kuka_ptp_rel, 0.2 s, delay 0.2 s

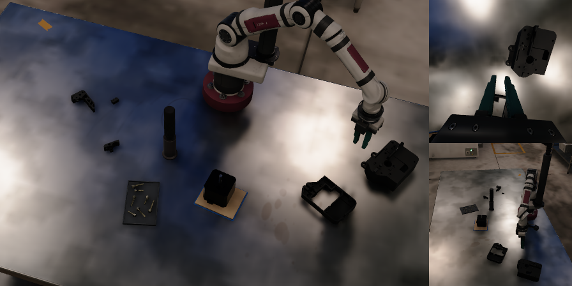R joints -67 42 81 -11 66 68, 163 451 123, -9 6 -99, 39 92 2, 18. Camera 1371 277 1568, -59 -13 -80, -29 96 5

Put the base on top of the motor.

PTP_REL {A1 -2.10, A2 7.33, A3 -12.24, A4 -2.03, A5 6.50, A6 1.72}
